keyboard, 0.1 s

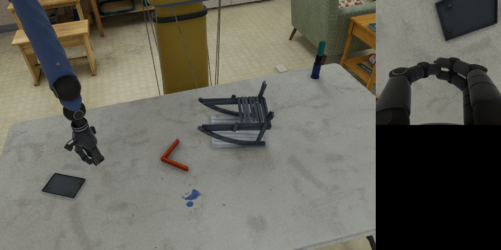R -452 959 888, -1 100 -2, -78 1 62, 0, tips 0 -6 157, 15 4 159, -15 5 159. Base. Camera 1038, -5 66 75, 100 7 0

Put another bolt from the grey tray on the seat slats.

> d19 r8 w7
